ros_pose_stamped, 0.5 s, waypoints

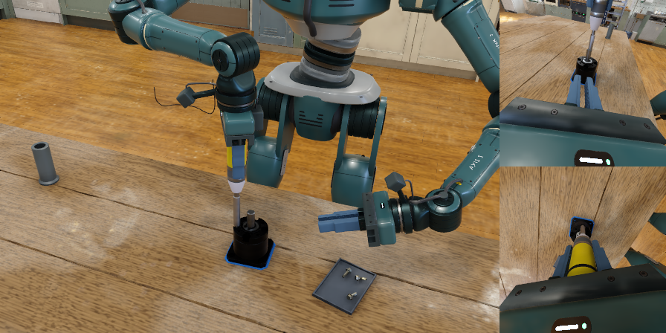R 472 -26 203, 0 0 -100, -86 -50 0, 34. L 448 142 102, 25 -94 -25, -97 -24 -9, 10. Base. Camera 1140 262 676, -78 -31 -55, -37 93 1
right_pose: {position: {x: 0.4725, y: -0.0264, z: 0.2034}, orientation: {x: -0.867, y: 0.498, z: 0.002, w: 0.002}}
right_gripper: {position: 0.0343}
left_pose: {position: {x: 0.4477, y: 0.1419, z: 0.1024}, orientation: {x: 0.604, y: -0.510, z: 0.503, w: 0.350}}
left_gripper: {position: 0.0096}
base: {forward: 0.0000, left: 0.0000, turn_left: 0.000}

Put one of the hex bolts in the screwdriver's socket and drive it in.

right_pose: {position: {x: 0.4725, y: -0.0263, z: 0.1947}, orientation: {x: -0.867, y: 0.498, z: 0.001, w: 0.003}}
right_gripper: {position: 0.0224}
left_pose: {position: {x: 0.4511, y: 0.1481, z: 0.0934}, orientation: {x: 0.552, y: -0.644, z: 0.477, w: 0.231}}
left_gripper: {position: 0.0093}
base: {forward: -0.0002, left: 0.0002, turn_left: 0.000}
